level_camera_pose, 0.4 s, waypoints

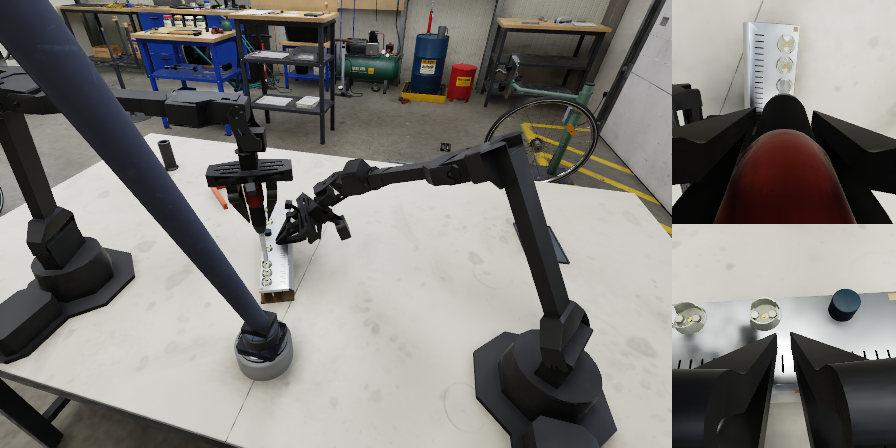R -126 519 620, -70 71 -10, -14 0 99, 8. L -150 390 543, 2 100 -3, -99 2 -14, 35. Camera 571, 0 60 80, 100 -1 0
R468630405430571490486500599008 L462598386502600497401502486035

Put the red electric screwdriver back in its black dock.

L462600386502600497401502486024
